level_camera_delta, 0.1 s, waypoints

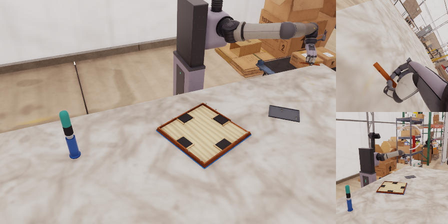R 813 822 1509, -1 100 1, -11 0 -99, 0, tips 15 30 90, 15 49 91, 5 38 53, -9 36 47. Base. Camera 914, 0 61 79, 100 0 0

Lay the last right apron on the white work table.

R500500500500500500499t500506498i501494496m500500500r500500500 B542500500
